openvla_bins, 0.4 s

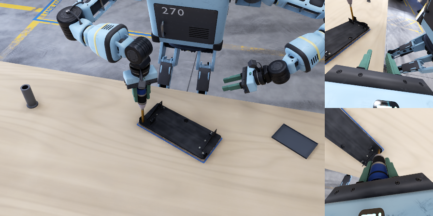R -77 -42 1145, 0 70 72, -94 25 -25, 36. L 261 -97 1260, -86 18 48, 22 -70 67, 40. Base. Camera 959, 1 -69 -72

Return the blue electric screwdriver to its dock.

128 123 123 128 128 128 0 128 128 128 128 128 128 92 128 128 128
